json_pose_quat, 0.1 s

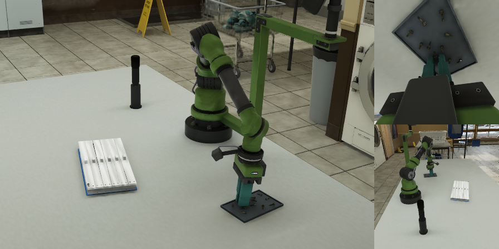R 171 446 777, 7 -2 -100, 29 96 0, 12. Camera 950 1445 1538, -47 -79 -40, -87 50 3
{"arm": {"position": [0.171, 0.446, 0.777], "rotation": [0.036, 0.147, 0.988, -0.007], "gripper": 0.012}}

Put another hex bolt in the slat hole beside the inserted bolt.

{"arm": {"position": [0.170, 0.446, 0.777], "gripper": 0.000}}
